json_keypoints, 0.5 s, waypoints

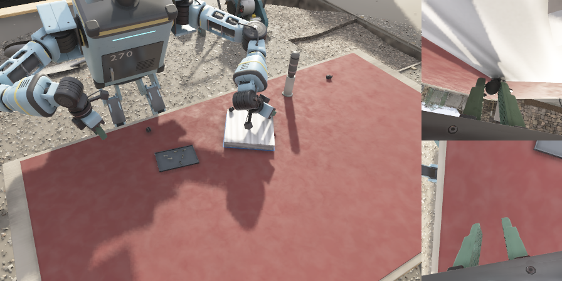R 438 -246 121, -8 24 -97, 94 34 1, 30. L 547 411 49, -15 75 -64, -97 -23 -3, 20. Base. Camera 1362 -310 909, -63 34 -70, 47 88 1
{"right": {"points": [447.2, -274.8, 237.3, 414.0, -254.1, 121.1, 461.0, -237.0, 121.5]}, "left": {"points": [565.6, 320.6, 125.6, 527.4, 406.4, 48.2, 566.7, 415.6, 49.6]}, "base": [0.0, 0.0, 0.000]}

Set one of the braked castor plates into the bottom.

{"right": {"points": [447.7, -276.2, 237.4, 414.4, -254.8, 121.4, 461.3, -237.8, 121.8]}, "left": {"points": [572.0, 319.1, 123.9, 529.0, 405.7, 50.4, 565.1, 416.3, 51.4]}, "base": [0.1, 0.1, 0.000]}
